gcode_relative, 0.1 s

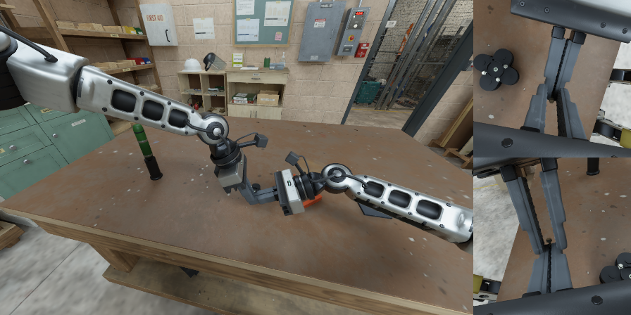R 420 -16 95, 0 91 -42, 100 0 0, 2. L 421 -6 114, 0 -42 -91, -100 0 0, 14. Base. Camera 128 7 438, 82 6 -57, 8 -100 0

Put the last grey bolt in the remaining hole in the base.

T1 G91 G1 X0.0 Y0.0 Z0.0 A0.0 B0.0 C0.0 S0.0
T2 G91 G1 X0.5 Y1.7 Z1.8 A0.0 B0.0 C0.0 S13.7
